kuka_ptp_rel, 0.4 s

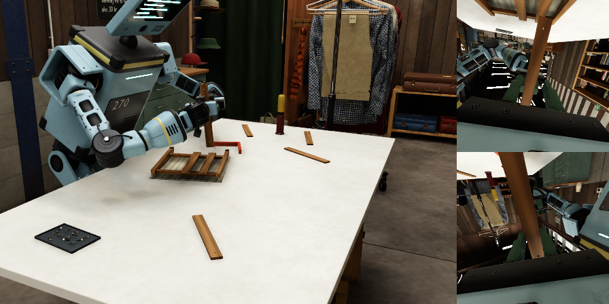R joints 78 26 -52 99 -48 58 107, 435 48 1013, -34 94 0, -93 -34 -11, 29. L joints 46 64 -35 134 110 -20 -54, 414 117 968, 36 -93 -11, 93 34 11, 42. Torso joints 383. Base. Camera 1223 -1441 1328, -40 87 -29, 91 42 2

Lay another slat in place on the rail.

R: PTP_REL {A1 0.13, A2 -0.03, A3 -0.01, A4 0.03, A5 -0.03, A6 -0.04, A7 0.12}
R: GRIP(0.2)
L: PTP_REL {A1 -0.16, A2 -11.57, A3 -2.81, A4 -5.92, A5 0.14, A6 -0.44, A7 -7.89}
